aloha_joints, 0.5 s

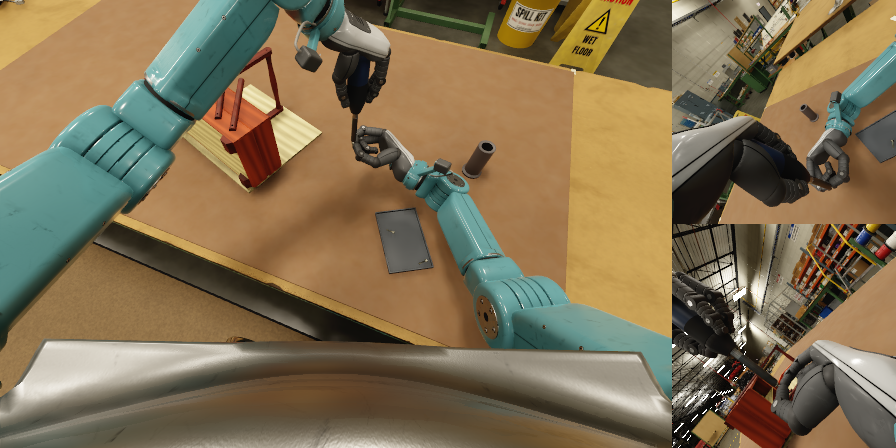R joints 30 1 -8 52 113 -57 -18, 551 -18 894, -11 98 15, 99 11 0, 0, tips 18 41 105, 19 54 107, 6 45 63. L joints 69 7 -47 79 57 -79 -17, 559 -32 1012, 8 0 -100, -38 92 -3, 24, tips 20 -18 125, 25 -58 126, 6 -55 126. Torso joints 318. Base. Camera 129 1 1353, 46 1 -89, 2 -100 0
[1.197, 0.114, -0.819, 1.375, 0.986, -1.380, -0.297, 0.25, 0.020, -0.018, 0.125, 0.025, -0.058, 0.126, 0.006, -0.055, 0.126, 0.526, 0.019, -0.138, 0.899, 1.979, -1.001, -0.315, 0.00, 0.018, 0.041, 0.105, 0.019, 0.054, 0.107, 0.006, 0.045, 0.063, 0.318, 0.000, 0.000, 0.000]

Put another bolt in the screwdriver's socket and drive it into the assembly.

[1.158, 0.107, -0.856, 1.513, 0.689, -1.434, 0.165, 0.10, 0.019, -0.037, 0.121, 0.023, -0.051, 0.123, 0.005, -0.043, 0.119, 0.524, 0.020, -0.139, 0.902, 1.979, -0.999, -0.314, 0.00, 0.019, 0.047, 0.102, 0.020, 0.048, 0.104, 0.006, 0.045, 0.063, 0.318, 0.000, 0.000, 0.000]
